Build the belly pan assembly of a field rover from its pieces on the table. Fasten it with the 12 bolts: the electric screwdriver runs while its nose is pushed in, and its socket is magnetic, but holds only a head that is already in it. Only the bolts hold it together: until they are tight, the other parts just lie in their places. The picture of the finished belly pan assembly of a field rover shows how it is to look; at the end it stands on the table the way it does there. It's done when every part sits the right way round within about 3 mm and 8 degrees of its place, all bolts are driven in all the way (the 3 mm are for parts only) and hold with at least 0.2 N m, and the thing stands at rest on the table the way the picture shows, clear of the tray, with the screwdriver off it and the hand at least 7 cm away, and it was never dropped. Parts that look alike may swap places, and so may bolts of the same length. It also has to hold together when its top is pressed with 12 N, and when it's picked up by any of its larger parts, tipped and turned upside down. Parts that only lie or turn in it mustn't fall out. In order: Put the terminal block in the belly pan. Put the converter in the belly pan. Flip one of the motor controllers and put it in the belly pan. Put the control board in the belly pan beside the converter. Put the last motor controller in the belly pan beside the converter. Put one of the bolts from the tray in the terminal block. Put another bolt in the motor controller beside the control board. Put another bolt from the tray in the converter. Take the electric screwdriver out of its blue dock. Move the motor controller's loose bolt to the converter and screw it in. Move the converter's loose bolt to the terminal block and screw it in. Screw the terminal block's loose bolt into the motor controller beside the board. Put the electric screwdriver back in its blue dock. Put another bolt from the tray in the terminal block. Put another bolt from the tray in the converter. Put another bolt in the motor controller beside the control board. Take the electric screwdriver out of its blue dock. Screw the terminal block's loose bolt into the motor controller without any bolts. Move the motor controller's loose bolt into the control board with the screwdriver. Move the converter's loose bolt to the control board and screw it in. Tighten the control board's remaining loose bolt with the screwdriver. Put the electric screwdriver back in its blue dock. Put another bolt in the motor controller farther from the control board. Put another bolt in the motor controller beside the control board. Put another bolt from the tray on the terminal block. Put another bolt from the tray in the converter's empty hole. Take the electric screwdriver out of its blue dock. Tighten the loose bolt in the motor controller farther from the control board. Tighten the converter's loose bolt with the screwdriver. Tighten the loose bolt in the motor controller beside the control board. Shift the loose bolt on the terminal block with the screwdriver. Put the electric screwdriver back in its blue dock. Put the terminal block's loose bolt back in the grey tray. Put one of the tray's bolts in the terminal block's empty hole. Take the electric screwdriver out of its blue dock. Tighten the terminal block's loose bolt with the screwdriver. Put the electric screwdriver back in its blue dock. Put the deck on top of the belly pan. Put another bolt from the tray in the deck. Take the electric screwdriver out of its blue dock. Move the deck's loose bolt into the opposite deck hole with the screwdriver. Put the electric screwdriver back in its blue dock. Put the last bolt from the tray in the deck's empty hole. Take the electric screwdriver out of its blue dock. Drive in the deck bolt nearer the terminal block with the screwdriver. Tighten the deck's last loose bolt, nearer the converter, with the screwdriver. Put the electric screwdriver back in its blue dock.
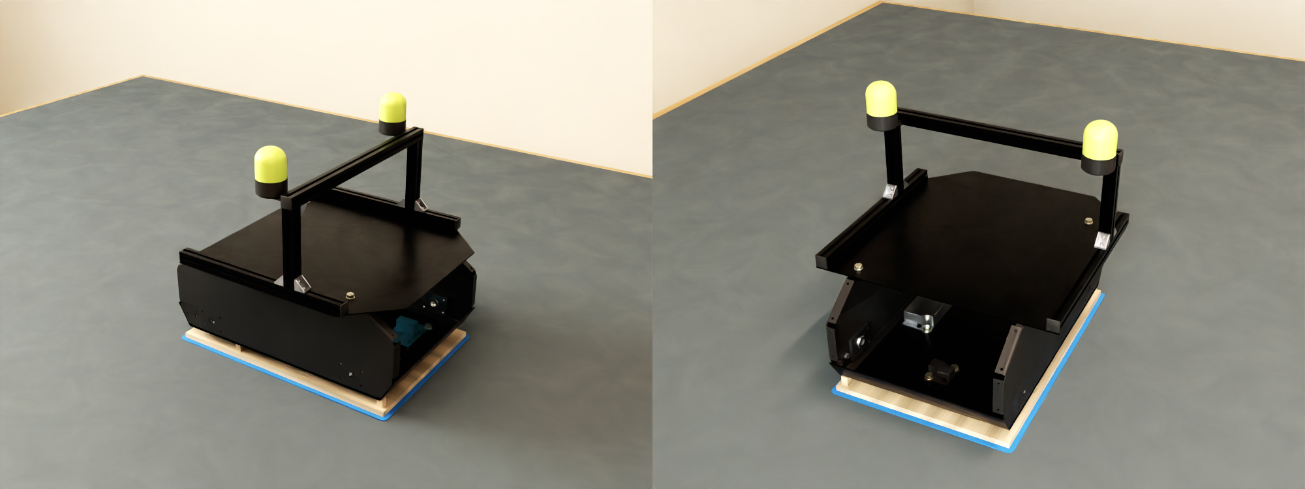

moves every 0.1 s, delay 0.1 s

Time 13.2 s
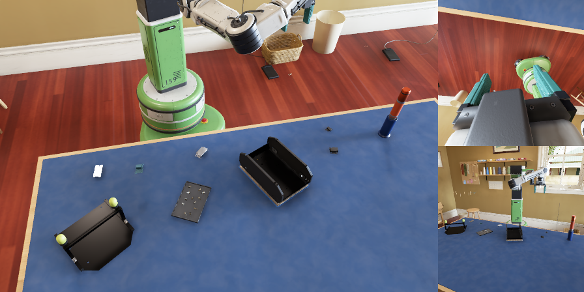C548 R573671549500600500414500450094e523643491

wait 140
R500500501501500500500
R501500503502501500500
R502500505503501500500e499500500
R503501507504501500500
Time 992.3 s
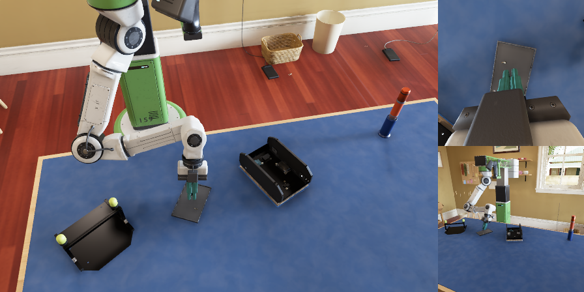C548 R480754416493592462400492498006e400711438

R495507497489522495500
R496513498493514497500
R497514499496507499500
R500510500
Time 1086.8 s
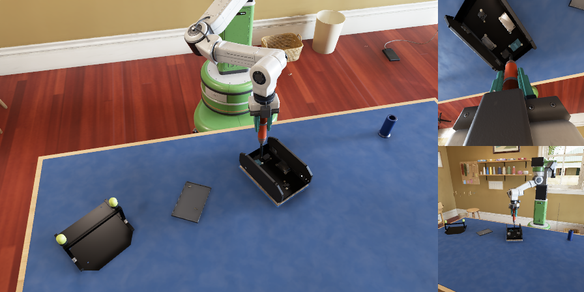C548 R541721466505600495401505489030e486676536

R500500501
R500500500
hold
R499499501
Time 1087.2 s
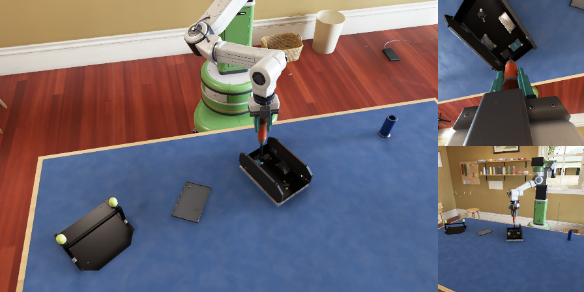C548 R541722466506600495401505489030e486677537

hold
R499500500500500500500
hold
hold
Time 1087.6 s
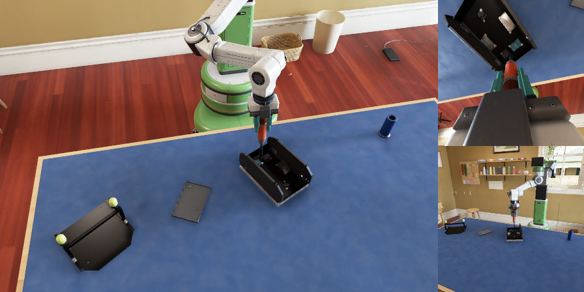C548 R541722466506600495401506489030e486677537

hold
hold
hold
hold
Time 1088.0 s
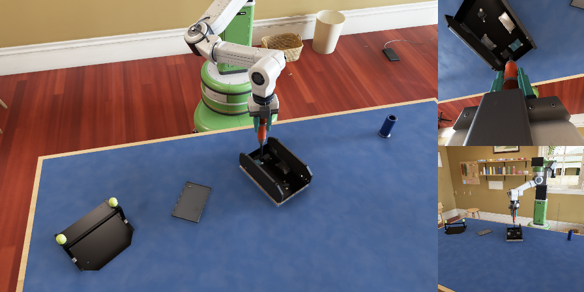C548 R541722466506600495401506489030e486677537

hold
hold
hold
R498500501500500499500e497498502
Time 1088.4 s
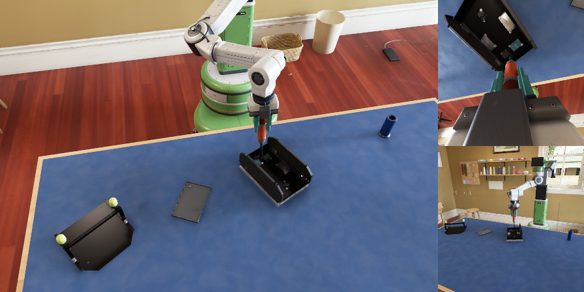C548 R541722466506600495401506489030e486677537

R494500503498500496500
R489501505496500492500
R487501506496500491500
R488501505496500491500
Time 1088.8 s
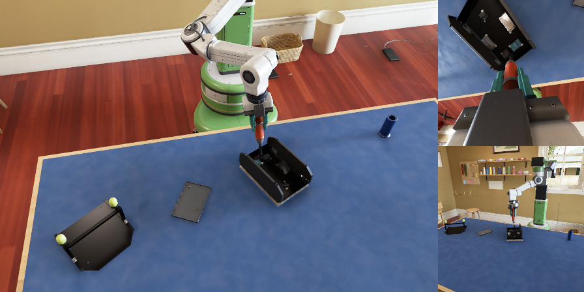C548 R537722468517598491402516489030e481681544

R489502505496500492500
R488503506496500491500
R488504506496500491500
R488505505496500491500
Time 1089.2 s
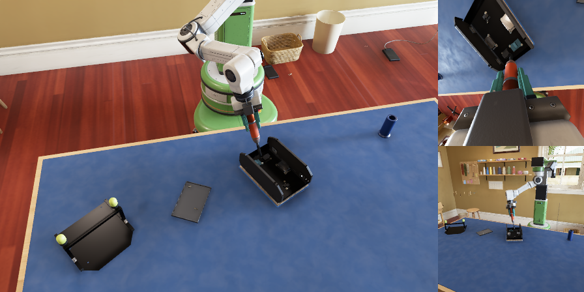C548 R532724470530594484405529487030e477687555

R488505505496500491500
R488506505496500491500
R490506504497500492500e497510519
R491506504497500493500
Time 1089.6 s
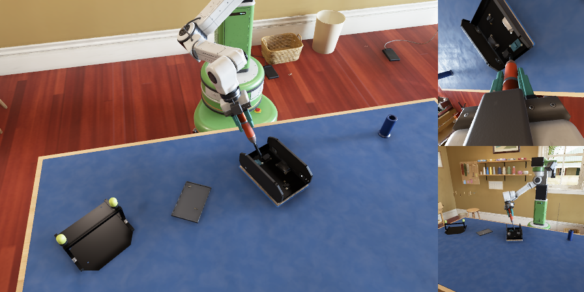C548 R528726472542588479410540485030e476692563

R493506503497500495500
R495505503498500496500
R495504502498500496500
R495503501498500497500
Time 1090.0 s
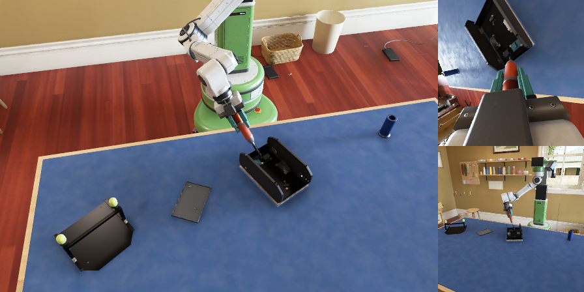C548 R525728473550583476414548483030e476696569

hold
R500500500500500500500
hold
hold
hold
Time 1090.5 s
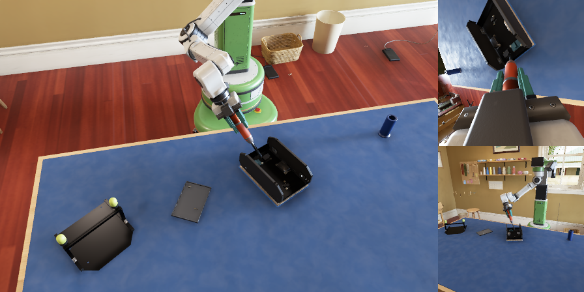C548 R524729474553581476415550483030e477697571

hold
hold
hold
hold
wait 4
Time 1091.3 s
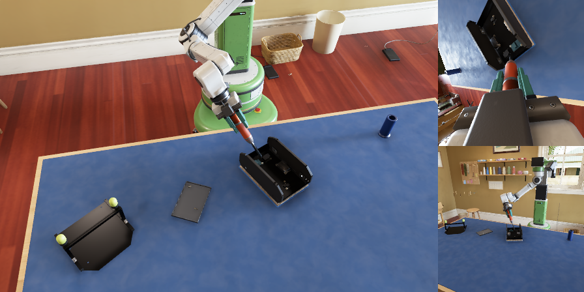C548 R525729474553581476415550483030e477697571

hold
hold
hold
hold
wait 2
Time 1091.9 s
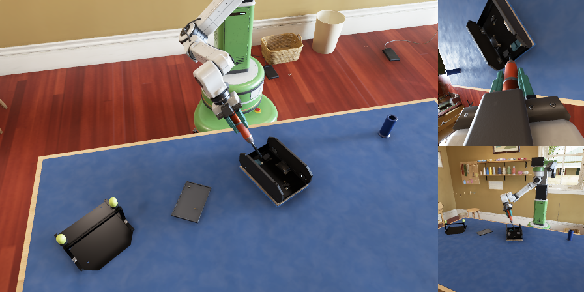C548 R525729474553581476415550483030e477697571

hold
hold
hold
hold
